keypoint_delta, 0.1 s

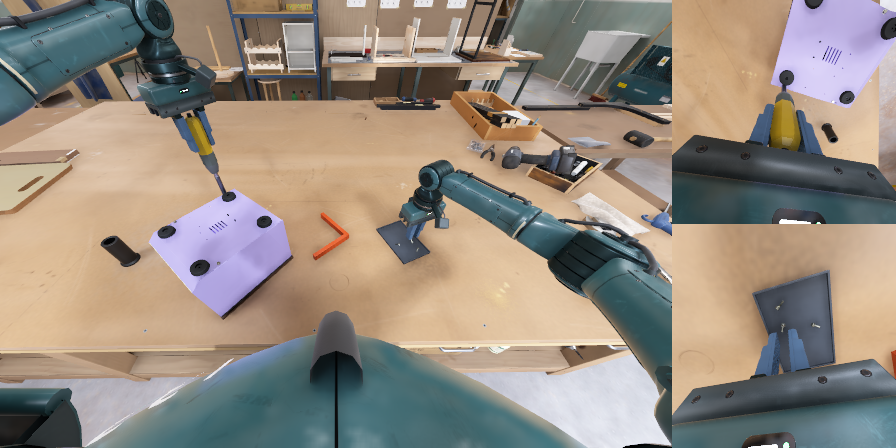R 232 506 447, -1 100 1, -92 -1 -39, 14. L -300 232 476, 0 100 0, -56 0 -83, 29. Base. Head 0 46. Camera 541, 0 72 69, 100 0 0

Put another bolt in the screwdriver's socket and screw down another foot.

R499513502496501497504501502 L500504500516499524483499476 B500500500 E500499
